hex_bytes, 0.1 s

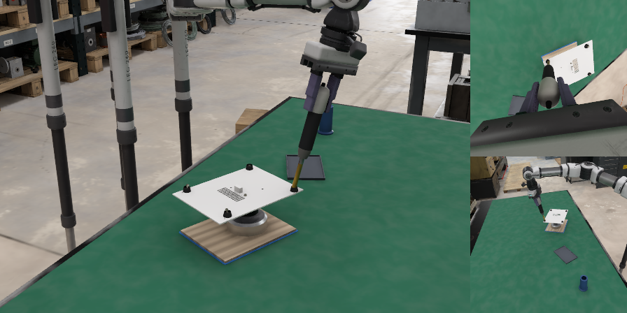R 162 390 1139, -25 97 -8, -82 -25 -52, 34. Base. Camera 670, 0 40 92, 100 1 0

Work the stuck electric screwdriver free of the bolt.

800800800800800800FFF800800800
